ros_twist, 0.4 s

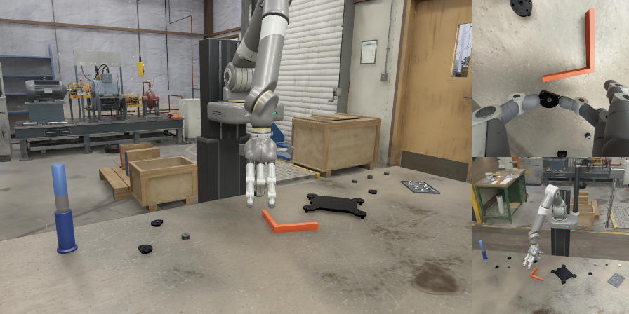R 488 -187 81, 4 -3 -100, 84 -53 5, 31, tips 0 -30 158, 30 105 171, 0 25 160, -30 105 171. Base. Camera 1325 -763 426, -84 49 -22, 50 86 0

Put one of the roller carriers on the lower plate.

twist: {linear: {x: 0.033, y: 0.216, z: -0.018}, angular: {x: 0.00, y: 0.00, z: 0.13}}
gripper: {position: 0.017}
thumb: {thumb_x: 0.000, thumb_y: 0.000, thumb_z: 0.000}
index: {index_x: 0.000, index_y: 0.000, index_z: 0.000}
middle: {middle_x: 0.000, middle_y: 0.000, middle_z: 0.000}
ring: {ring_x: 0.000, ring_y: 0.000, ring_z: 0.000}
cmd_vel: {linear: {x: 0.000, y: 0.000}, angular: {z: 0.000}}
